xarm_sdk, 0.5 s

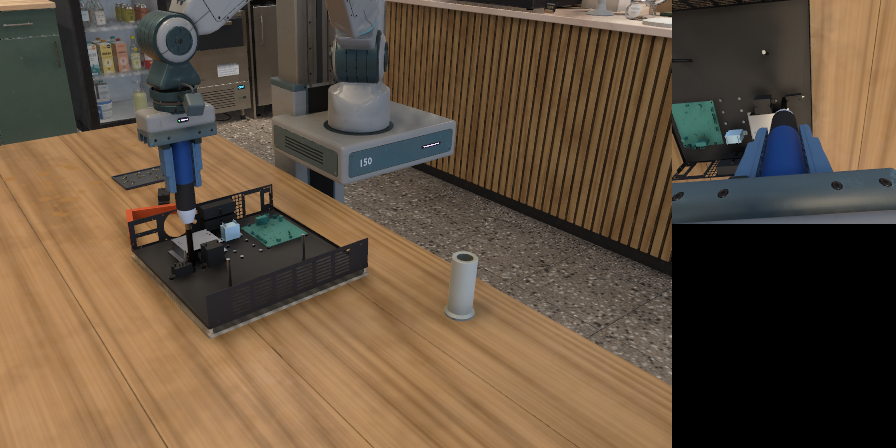R 270 -526 943, 0 -1 -100, 2 -100 1, 33. Base. Camera 1146 -868 1304, -72 54 -43, 59 81 0
arm.set_servo_cartesian([269.5, -526.0, 942.5, 179.6, -0.3, 1.3])
arm.set_gripper_position(252)
base.move(0.0, 0.0, 0.0)

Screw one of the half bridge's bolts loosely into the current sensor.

arm.set_servo_cartesian([269.5, -526.0, 937.8, 179.6, -0.2, 1.3])
arm.set_gripper_position(175)
